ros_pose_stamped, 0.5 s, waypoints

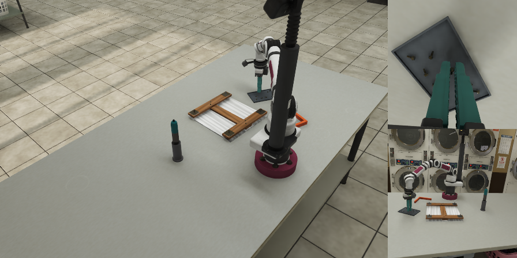R 353 -406 32, -5 -1 -100, 38 -92 -1, 6. Camera -442 906 975, 55 -55 -62, -73 -68 -5
pose: {position: {x: 0.3534, y: -0.4057, z: 0.0322}, orientation: {x: -0.981, y: -0.194, z: 0.027, w: 0.001}}
gripper: {position: 0.0062}

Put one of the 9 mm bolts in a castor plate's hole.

pose: {position: {x: 0.4120, y: -0.3331, z: 0.0522}, orientation: {x: -0.922, y: -0.287, z: -0.240, w: 0.100}}
gripper: {position: 0.0000}
